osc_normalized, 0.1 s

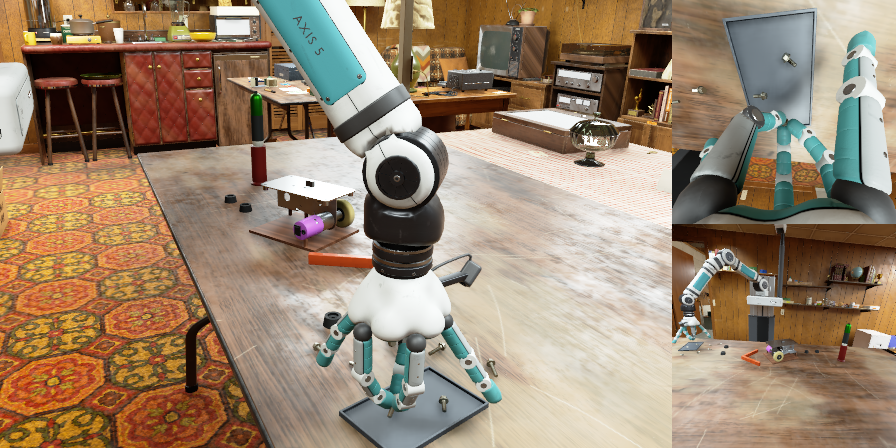R 504 -398 47, 0 0 -100, -70 -71 0, 5, tips 0 -10 145, 99 -32 141, 7 9 146, -7 9 146, -95 -31 142. Base. Camera 230 -858 437, 38 86 -35, 92 -40 0

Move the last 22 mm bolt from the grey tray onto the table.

[0.022, 0.129, 0.024, -0.001, -0.001, 0.079, 1.00, 0.000, 0.000, 0.000, 0.000, 0.000, 0.000, 0.000, 0.000, 0.000, 0.000, 0.000, 0.000, 0.000, 0.000, 0.000, 0.000, 0.000, 0.000]
